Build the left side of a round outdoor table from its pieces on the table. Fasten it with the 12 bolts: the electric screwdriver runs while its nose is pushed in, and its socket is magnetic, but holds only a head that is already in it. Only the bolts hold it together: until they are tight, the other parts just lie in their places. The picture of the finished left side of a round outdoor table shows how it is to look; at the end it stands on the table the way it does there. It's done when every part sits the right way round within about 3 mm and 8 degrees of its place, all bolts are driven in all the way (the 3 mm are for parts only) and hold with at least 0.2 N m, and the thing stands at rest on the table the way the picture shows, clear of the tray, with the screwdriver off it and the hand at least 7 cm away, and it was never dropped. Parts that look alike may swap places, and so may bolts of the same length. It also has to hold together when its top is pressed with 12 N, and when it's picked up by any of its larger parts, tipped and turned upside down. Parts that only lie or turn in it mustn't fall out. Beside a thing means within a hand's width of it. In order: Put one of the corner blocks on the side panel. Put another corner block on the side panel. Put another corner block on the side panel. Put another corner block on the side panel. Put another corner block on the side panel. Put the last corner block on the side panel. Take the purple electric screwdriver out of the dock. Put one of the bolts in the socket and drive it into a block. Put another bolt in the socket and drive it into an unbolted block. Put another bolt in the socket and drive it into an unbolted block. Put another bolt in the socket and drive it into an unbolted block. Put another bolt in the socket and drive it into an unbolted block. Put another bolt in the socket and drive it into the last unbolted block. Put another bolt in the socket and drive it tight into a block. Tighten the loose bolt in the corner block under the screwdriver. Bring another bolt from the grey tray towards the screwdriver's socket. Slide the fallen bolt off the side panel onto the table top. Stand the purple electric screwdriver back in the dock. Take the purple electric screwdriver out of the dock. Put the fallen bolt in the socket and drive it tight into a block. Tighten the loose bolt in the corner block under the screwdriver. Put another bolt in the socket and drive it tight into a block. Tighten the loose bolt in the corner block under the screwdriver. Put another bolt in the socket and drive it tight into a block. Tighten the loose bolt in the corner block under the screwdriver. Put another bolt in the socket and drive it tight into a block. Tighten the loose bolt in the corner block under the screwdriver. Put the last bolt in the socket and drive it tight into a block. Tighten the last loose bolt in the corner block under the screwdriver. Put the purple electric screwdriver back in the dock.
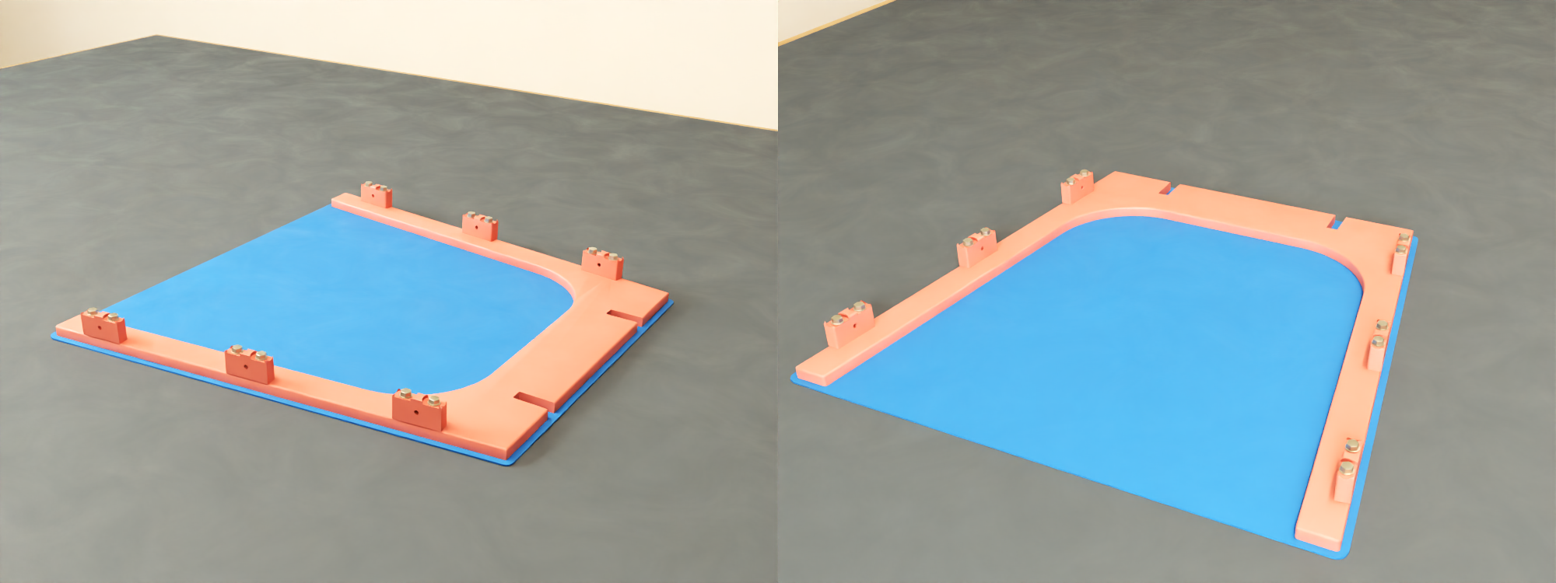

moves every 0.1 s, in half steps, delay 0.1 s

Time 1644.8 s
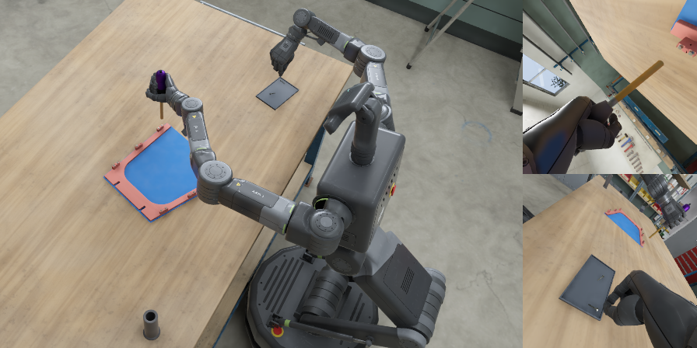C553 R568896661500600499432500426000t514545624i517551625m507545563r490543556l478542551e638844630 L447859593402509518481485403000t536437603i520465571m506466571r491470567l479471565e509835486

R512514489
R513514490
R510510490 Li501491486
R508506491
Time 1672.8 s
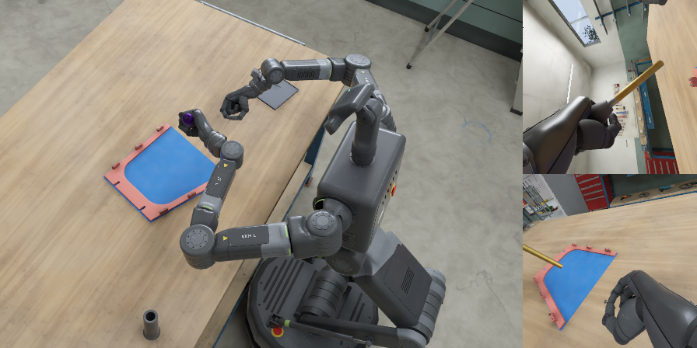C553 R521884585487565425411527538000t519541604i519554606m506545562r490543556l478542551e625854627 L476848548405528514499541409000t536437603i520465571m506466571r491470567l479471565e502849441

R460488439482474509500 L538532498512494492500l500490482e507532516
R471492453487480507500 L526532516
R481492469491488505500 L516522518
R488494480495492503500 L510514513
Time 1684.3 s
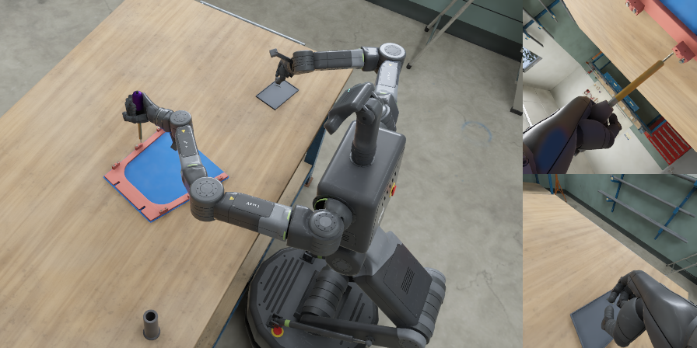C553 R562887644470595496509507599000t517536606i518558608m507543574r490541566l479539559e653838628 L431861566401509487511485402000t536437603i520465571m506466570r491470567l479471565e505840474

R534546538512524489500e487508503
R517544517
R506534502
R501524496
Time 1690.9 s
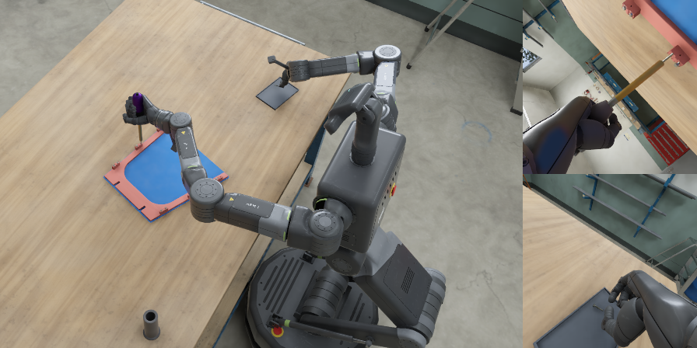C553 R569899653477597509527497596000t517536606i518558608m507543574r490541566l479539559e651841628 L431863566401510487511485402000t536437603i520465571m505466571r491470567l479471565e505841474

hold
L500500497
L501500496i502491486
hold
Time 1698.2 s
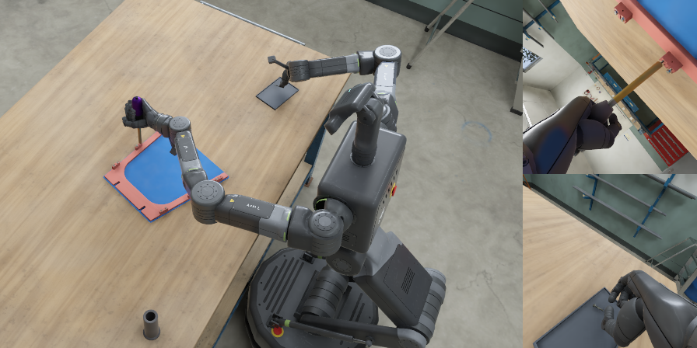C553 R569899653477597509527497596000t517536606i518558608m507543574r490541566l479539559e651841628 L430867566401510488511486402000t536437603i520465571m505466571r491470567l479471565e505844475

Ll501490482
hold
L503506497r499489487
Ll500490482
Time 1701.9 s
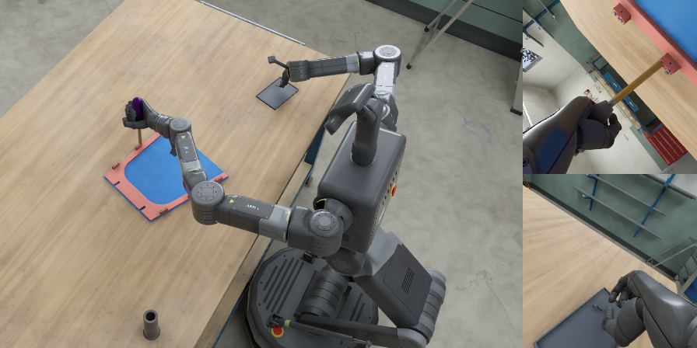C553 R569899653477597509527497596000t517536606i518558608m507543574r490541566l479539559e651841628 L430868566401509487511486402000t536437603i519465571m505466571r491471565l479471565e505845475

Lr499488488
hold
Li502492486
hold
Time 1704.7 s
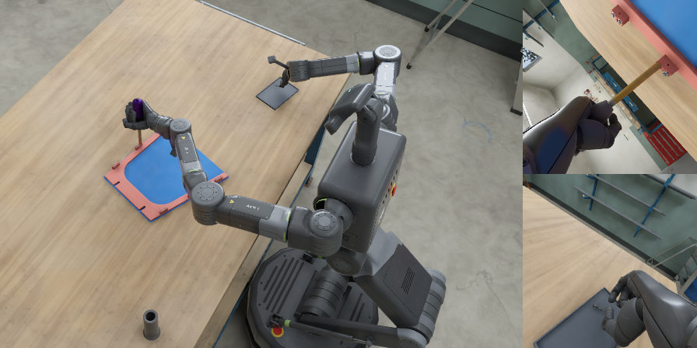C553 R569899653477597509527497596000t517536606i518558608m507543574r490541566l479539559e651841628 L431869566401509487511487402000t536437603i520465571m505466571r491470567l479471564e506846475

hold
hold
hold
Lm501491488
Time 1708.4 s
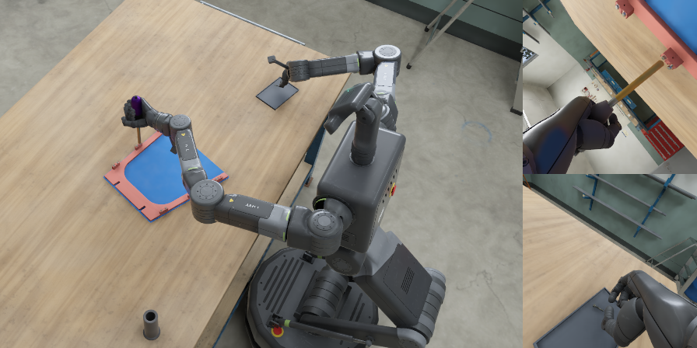C553 R569899653477597509527497596000t517536606i518558608m507543574r490541566l479539559e651841628 L430866564402510485514486402000t536437603i520465571m505466571r491470566l479471565e505844475

L493496489
L496498492500502500500l500490482
hold
L501496496m500491487r498488490
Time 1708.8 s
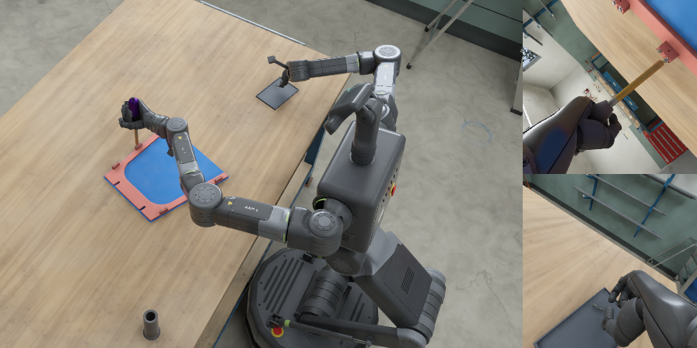C553 R569899653477597509527497596000t517536606i518558608m507543574r490541566l479539559e651841628 L428865563401509487512486402000t536437603i520465571m506466571r491470566l479471565e504844472

hold
hold
hold
Li502492485
Lm499491487r499489488
hold
hold
Ll499490482
Li501492485
Lr499489487
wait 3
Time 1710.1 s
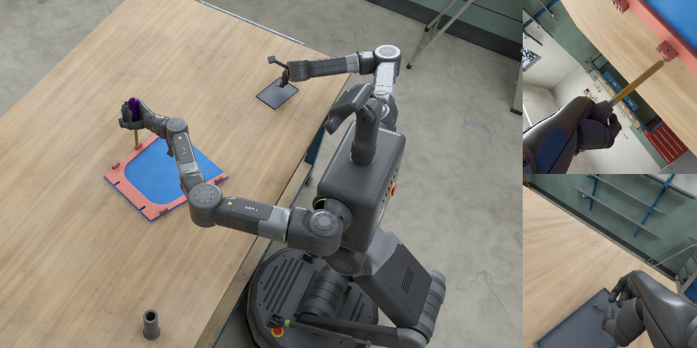C553 R569899653477597509527497596000t517536606i518558608m507543574r490541566l479539559e651841628 L428865563401509487512486402000t536437603i520465571m505466571r491470567l479471564e504844472

hold
Ll500490482
Lm500491488
L500496497
hold
L501498498r499489487
hold
L503502497
L501504496
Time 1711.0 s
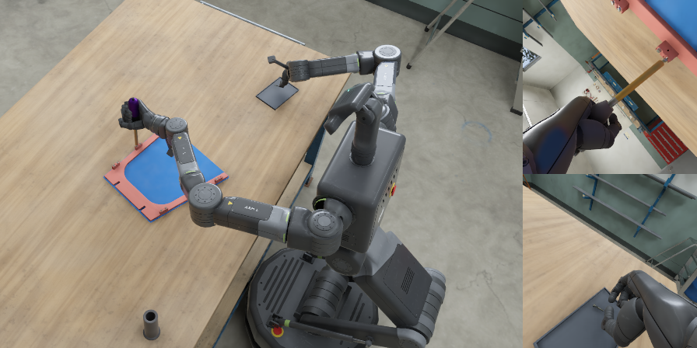C553 R569899653477597509527497596000t517536606i518558608m507543574r490541566l479539559e651841628 L428866563401509487512486402000t536437603i520465571m505466571r491470567l479471564e504844472

L501506496r499489486
hold
L500502497
hold
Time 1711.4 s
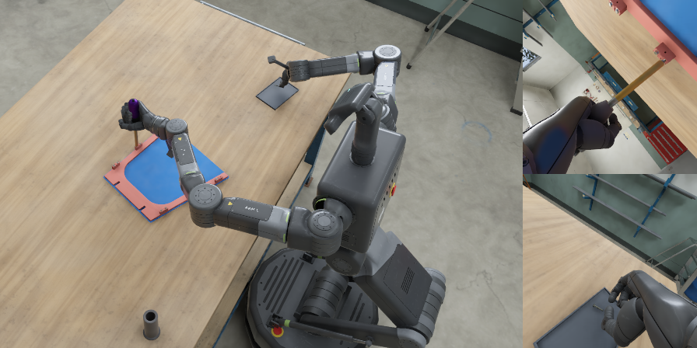C553 R569899653477597509527497596000t517536606i518558608m507543574r490541566l479539559e651841628 L428867563401509487512486402000t536437603i520465571m505466571r491470566l479471564e505844472

L501496498
Lr498488488
hold
hold
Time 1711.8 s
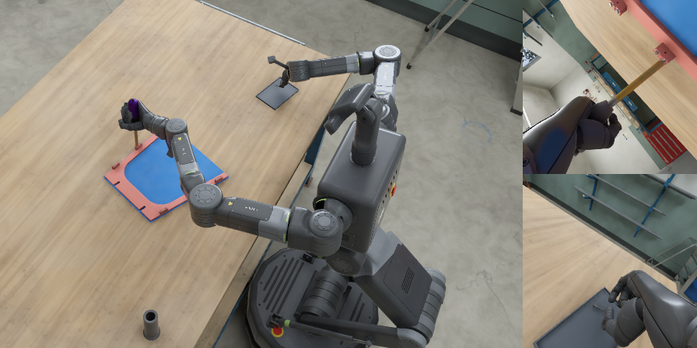C553 R569900653477597509527497596000t517536606i518558608m507543574r490541566l479539559e651841628 L428867563401510487512486402000t536437603i520465571m505466571r491471565l479471565e505844472

Lr499488489
hold
hold
Lm501491487
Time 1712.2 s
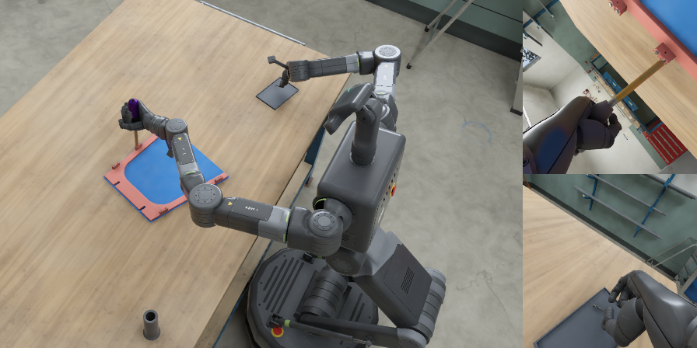C553 R569899653477597509527497596000t517536606i518558608m507543574r490541566l479539559e651841628 L428867563401510487512486402000t536437603i520465571m505466571r491471566l479471565e505844472

L501498496
L501500496r498488489
L501504496500500503500m500491487
L500508497
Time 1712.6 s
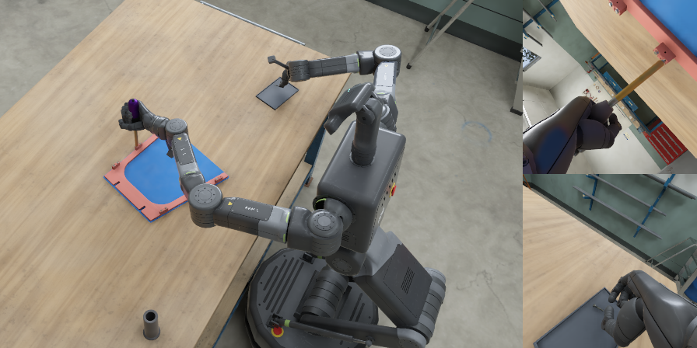C553 R569899653477597509527497596000t517536606i518558608m507543574r490541566l479539559e651841628 L428867563401509487512486402000t536437603i520465571m506466571r491471566l479471565e505844472

L500510497
L498512496r499488490
L501512496
hold
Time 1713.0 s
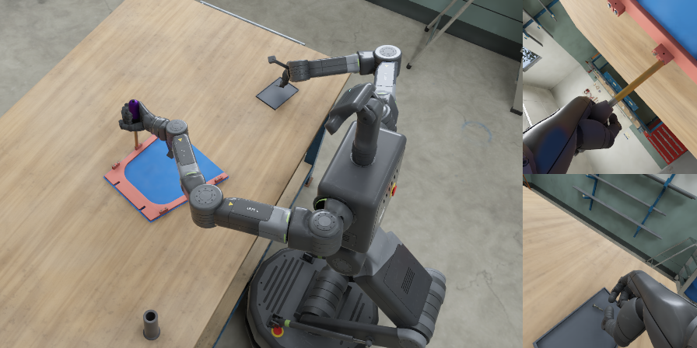C553 R569899653477597509527497596000t517536606i518558608m507543574r490541566l479539559e651841628 L428868563401509487512486402000t536437603i520465571m506466571r491471566l479471565e505845472

L501508496
hold
hold
hold
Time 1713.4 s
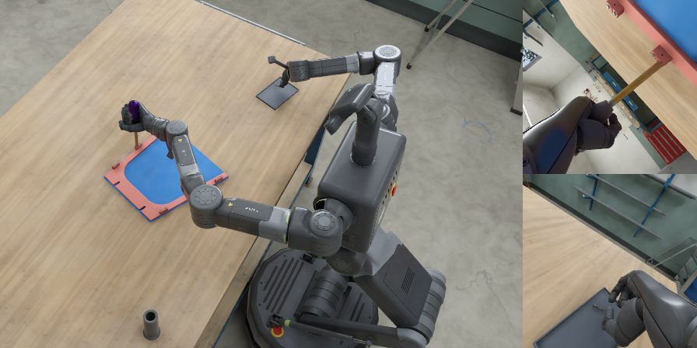C553 R569899653477597509527497596000t517536606i518558608m507543574r490541566l479539559e651841628 L428868562401509487512486402000t536437603i520465571m506466571r491471566l479471565e505846472

Lr498488490l501490482
L503508497
Lm499491487
Ll500490482
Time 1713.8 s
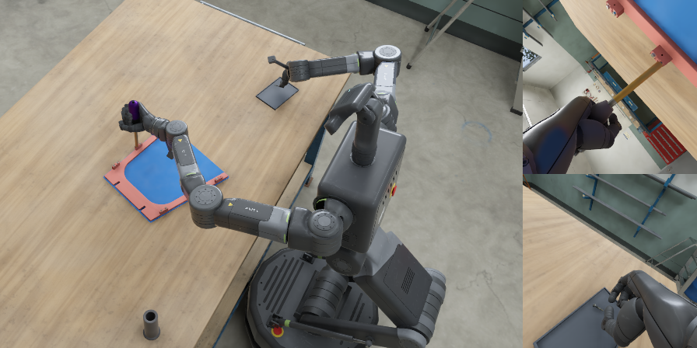C553 R569899653477597509527497596000t517536606i518558608m507543574r490541566l479539559e651841628 L428868562401509487512486402000t536437603i520465571m506466571r491470566l479471565e505846472

L500508497
hold
L501508496m500491487
L501508496
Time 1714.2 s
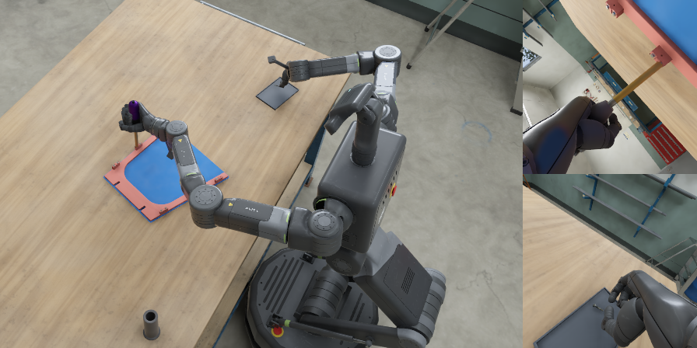C553 R569899653477597509527497596000t517536606i518558608m507543574r490541566l479539559e651841628 L428868562401509487512486402000t536437603i520465571m505466571r491470567l479471565e505846472

Lr499488488
hold
L500508497
Lr499489488
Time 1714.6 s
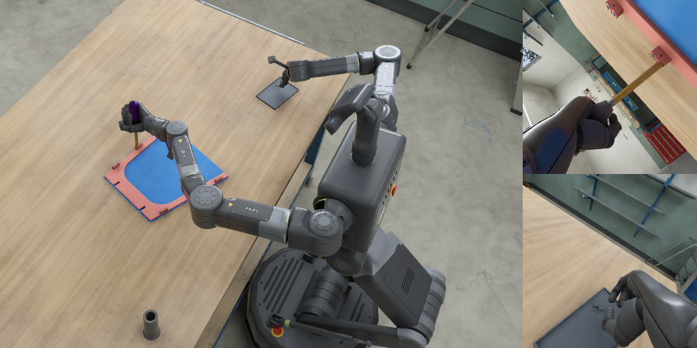C553 R569899653477597509527497596000t517536606i518558608m507543574r490541566l479539559e651841628 L428869562401509487512487402000t536437603i520465571m505466571r491470567l479471565e505846472

hold
L500508497
Lr499489487
hold
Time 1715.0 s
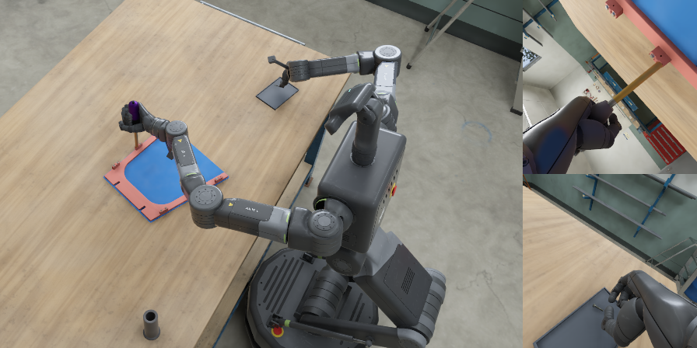C553 R569899653477597509527497596000t517536606i518558608m507543574r490541566l479539559e651841628 L428869562401509487512486402000t536437603i520465571m505466571r491470567l479471565e505846473

L503508497
L501508496
L500508497m501491487
hold
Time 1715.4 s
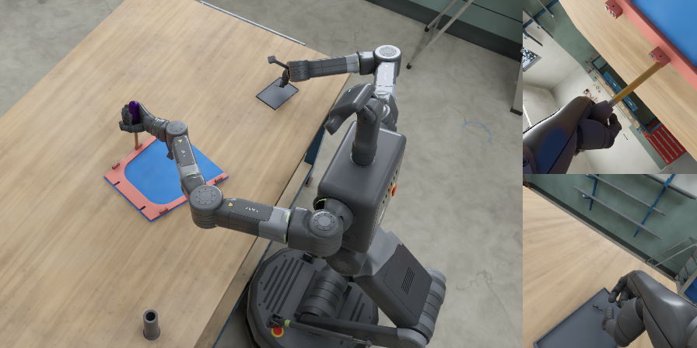C553 R569899653477597509527497596000t517536606i518558608m507543574r490541566l479539559e651841628 L428869562401509487512486402000t536437603i520465571m505466571r491470567l479471565e505846472

hold
hold
hold
Lm500491487l499490482
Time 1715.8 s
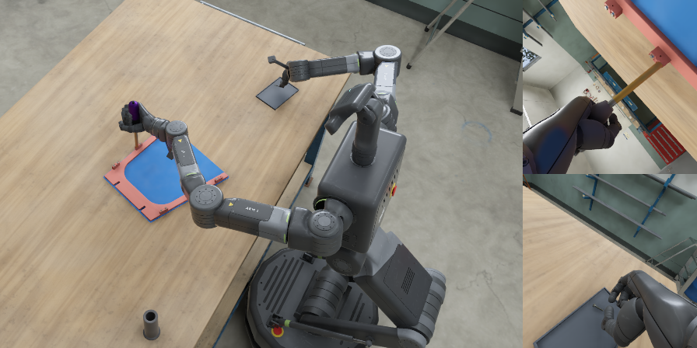C553 R569899653477597509527497596000t517536606i518558608m507543574r490541566l479539559e651841628 L428869563401509487512486402000t536437603i520465571m506466570r491470567l479471565e505846473

hold
hold
Li501491486
Lr499489487
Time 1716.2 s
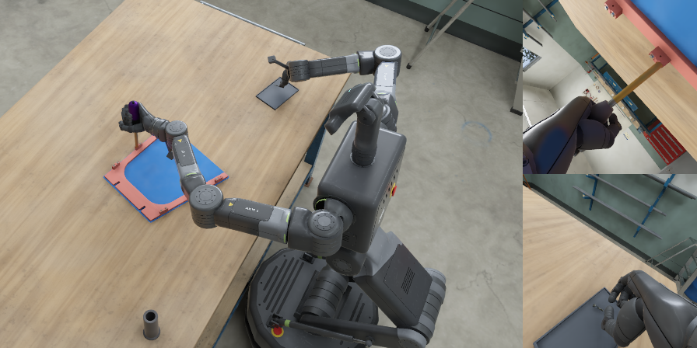C553 R569899653477597509527497596000t517536606i518558608m507543574r490541566l479539559e651841628 L428869563401509487512486402000t536437603i520465571m506466570r491470567l478471564e505846473

Ll500490482
hold
Lm499490488
L500504497
L500496497499500502500
L500492500500500500500
hold
L501500498m500491487
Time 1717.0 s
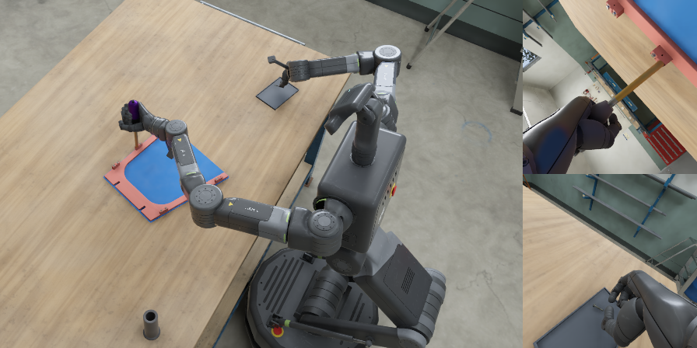C553 R569899653477597509527497596000t517536606i518558608m507543574r490541566l479539559e651841628 L428868563401510487511486402000t536437603i519465571m505466571r491470567l479471564e505845473

L503508497499500504500
L501512496
L501512496500500503500
L498506496
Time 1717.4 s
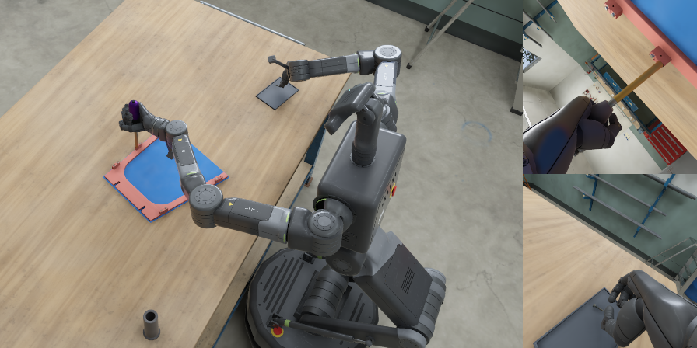C553 R569899653477597509527497596000t517536606i518558608m507543574r490541566l479539559e651841628 L428869563401509487511485402000t536437603i519465571m505466571r491471565l479471564e505846473

L500498497500502500500
L500492497r499488489
L500494497500500500500
L503500497l501490482
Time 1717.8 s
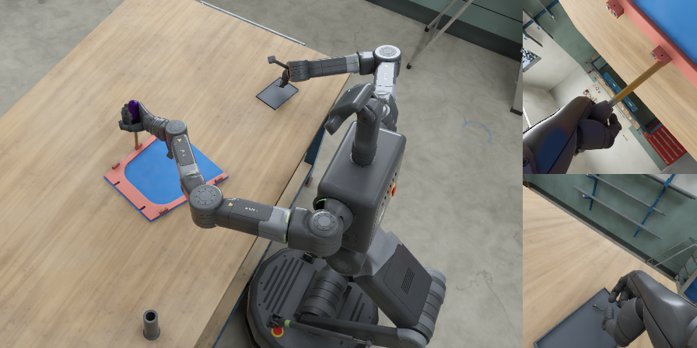C553 R569899653477597509527497596000t517536606i518558608m507543574r490541566l479539559e651841628 L428868563401510488511486402000t536437603i519465571m505466571r491471565l479471564e505846472

L503508497500500503500
L503514497501500506500
Lr499488489
L500506497499498502500
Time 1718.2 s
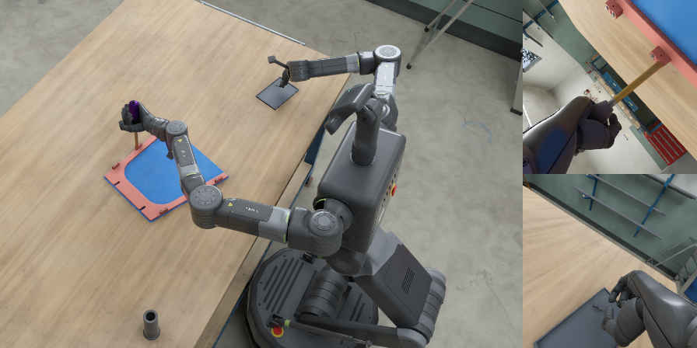C553 R569899653477597509527497596000t517536606i518558608m507543574r490541566l479539559e651841628 L428869563401509487511486402000t536437603i519465571m505466570r491471565l479471564e505846473

L501500496500496500500m501490488r498487490l500490482
L501496496500494500500i502492486
L501494496500494500500
L501494498500496500500
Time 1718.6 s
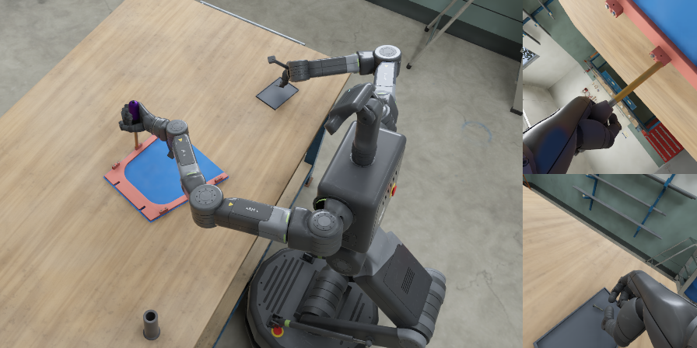C553 R569899653477597509527497596000t517536606i518558608m507543574r490541566l479539559e651841628 L428869562402510485514486402000t536437603i520464571m506466571r491471566l479471565e505846473

L501492498m500491487
L501490498
L501488498
L501486498
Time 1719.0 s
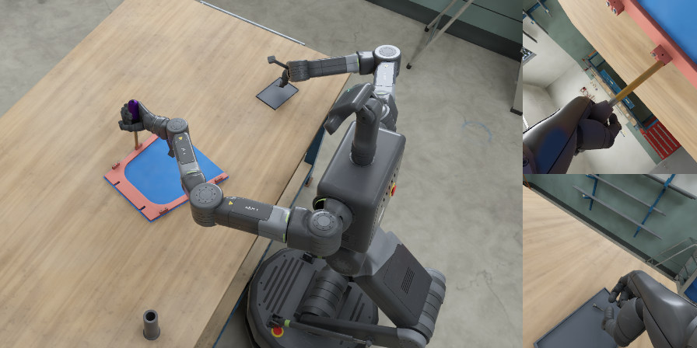C553 R569899653477597509527497596000t517536606i518558608m507543574r490541566l479539559e651841628 L428868562402510483515485402000t536437603i520464571m506466571r491471566l479471565e505846474

L501484498
hold
Li501492485r499488490
Lm499491487
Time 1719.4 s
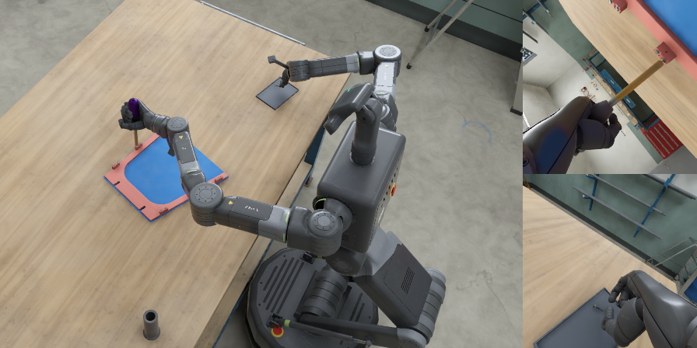C553 R569899653477597509527497596000t517536606i518558608m507543574r490541566l479539559e651841628 L428866562402509483515485402000t536437603i520464571m506466571r491470566l479471565e505845474

hold
L503496497501500498500l499490482
hold
hold
Lr498488490
hold
Ll500490482
hold
Lm500491486
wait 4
L505496504501502498500
L510494510501506498500
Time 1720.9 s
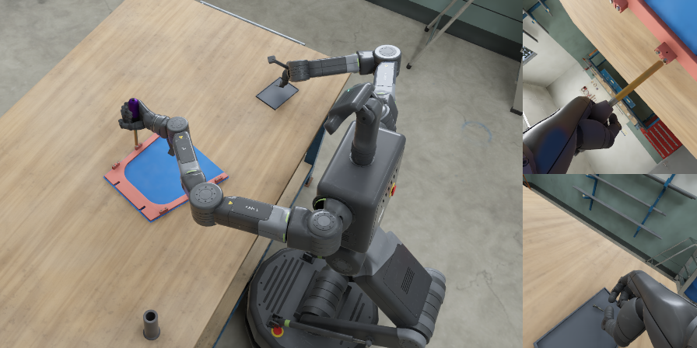C553 R569899653477597509527497596000t517536606i518558608m507543574r490541566l479539559e651841628 L428867562402509483515486402000t536437603i520464571m505466571r491470566l479471565e505845474

L511496514501508498500r499488489
L511496512m501491486
L508498506500504500500
L505496504
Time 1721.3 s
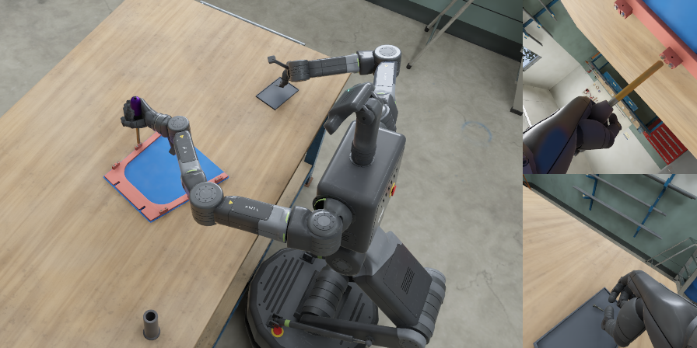C553 R569899653477597509527497596000t517536606i518558608m507543574r490541566l479539559e651841628 L429866565401510487512486402000t536437603i520464571m505466571r491470566l479471565e505845474

L503496500
hold
Lm500491486
hold
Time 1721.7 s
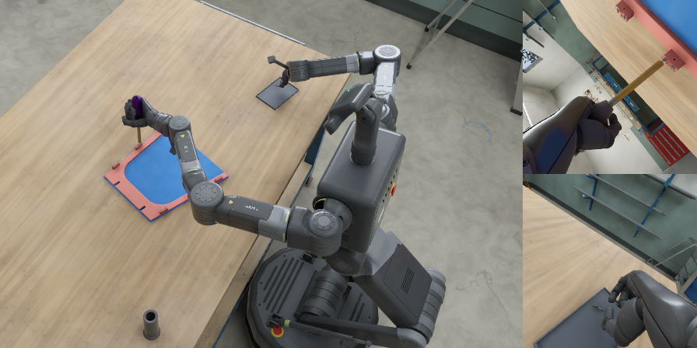C553 R569899653477597509527497596000t517536606i518558608m507543574r490541566l479539559e651841628 L430866566401509488511486402000t536437603i520464571m506466571r491470566l479471565e506845475

hold
Lr498488490
hold
hold
Lm499491486
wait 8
Lm500491486
L503498497
L504498495
L504498495
L504498495
L504500498
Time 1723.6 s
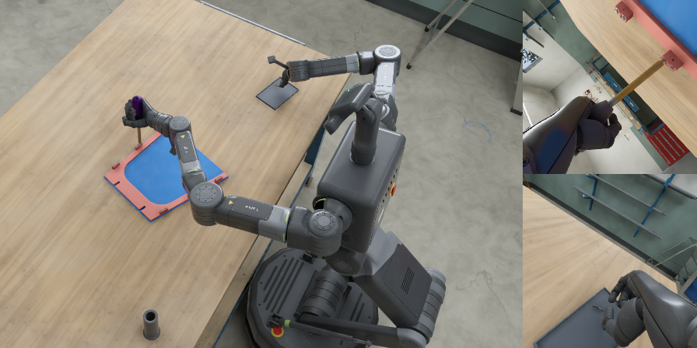C553 R569899653477597509527497596000t517536606i518558608m507543574r490541566l479539559e651841628 L430867566401509488511486402000t536437603i520464571m505466571r491470566l479471565e505846474

L503502497
L503502497
Lm501492486
L501500498
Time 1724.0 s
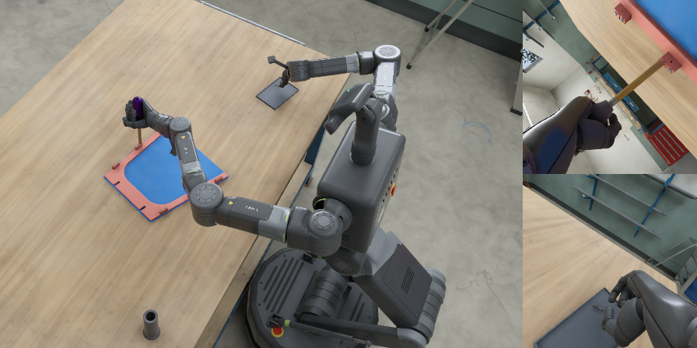C553 R569899653477597509527497596000t517536606i518558608m507543574r490541566l479539559e651841628 L431867566401509488511486402000t536437603i520464571m505466571r491470566l479471565e505846474

L500502497
L500504497
L501508496500500500500r499488489
L501514496499500502500e502504504
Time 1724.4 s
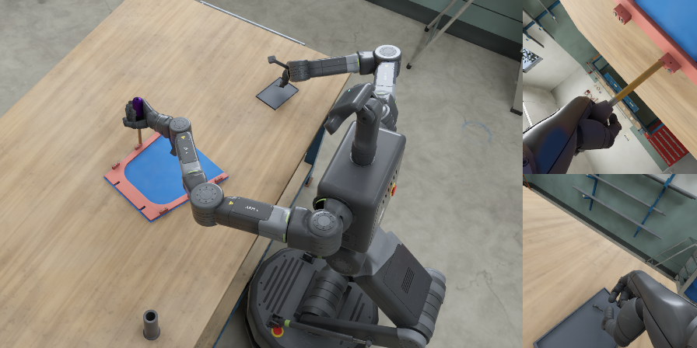C553 R569899653477597509527497596000t517536606i518558608m507543574r490541566l479539559e651841628 L431868566401509488511486402000t536437603i520464571m506466571r491470566l479471565e506846474

L501516496m500491486
hold
L500510497499500502500
L501500496
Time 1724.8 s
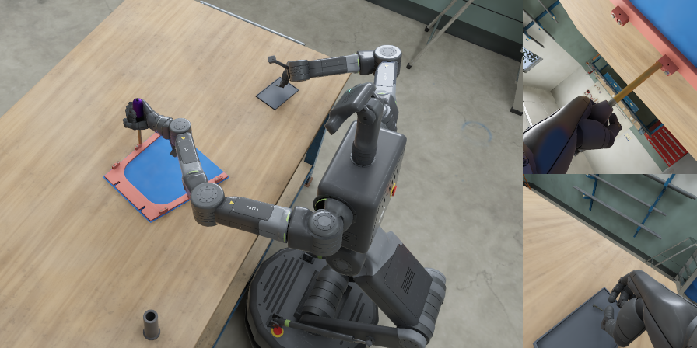C553 R569899653477597509527497596000t517536606i518558608m507543574r490541566l479539559e651841628 L431869566401509488511486402000t536437603i520465571m506466571r491471566l479471564e506846475

L503492497500502500500r498487490
hold
hold
L504508495
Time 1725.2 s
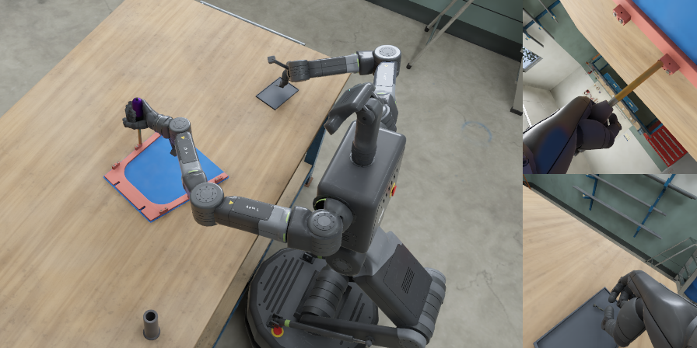C553 R569900653477597509527497596000t517536606i518558608m507543574r490541566l479539559e651841628 L430868566401510488511486402000t536437603i520465571m506466571r491471566l479471565e506846474

L504516495499500504500m499491486
hold
hold
L500500497498502499500
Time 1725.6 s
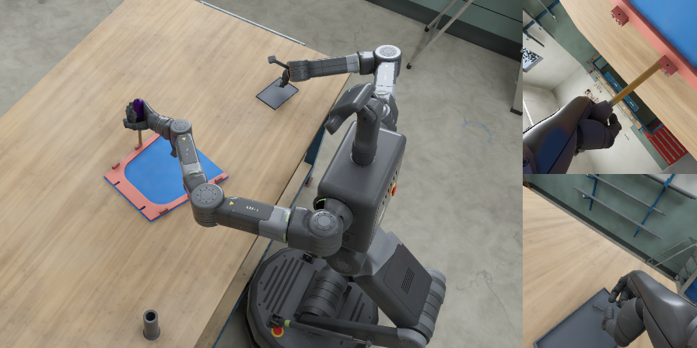C553 R569899653477597509527497596000t517536606i518558608m507543574r490541566l479539559e651841628 L431869566401509487511487402000t536437603i520465571m505466570r491471566l479471564e506847475

L498494499m500491486
L500492500
L501498498
L501506496r499487490
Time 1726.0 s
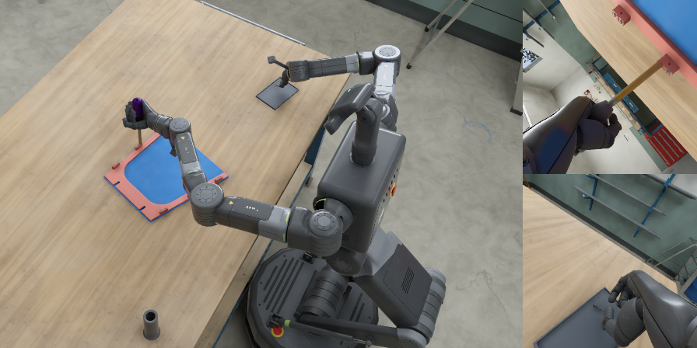C553 R569900653477597509527497596000t517536606i518558608m507543574r490541566l479539559e651841628 L430868566401510488511486402000t536437603i520465571m505466571r491471566l479471565e506846475

L502514494499500504500
hold
L501508496499500502500
L500500497m500491487
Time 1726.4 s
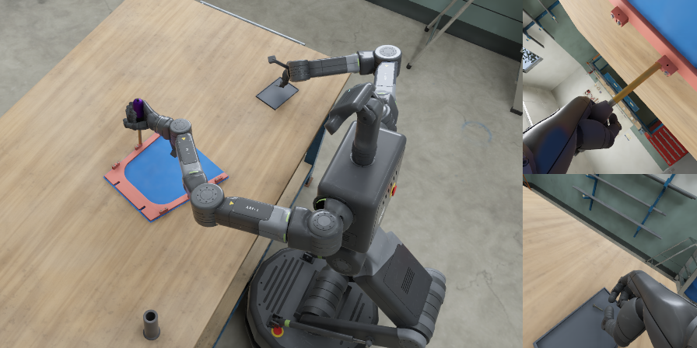C553 R569899653477597509527497596000t517536606i518558608m507543574r490541566l479539559e651841628 L431869566401509488511486402000t536437603i520465571m505466570r491471566l479471564e506847475

L498492499498502499500
hold
L500498497500500500500
L501506496500500503500
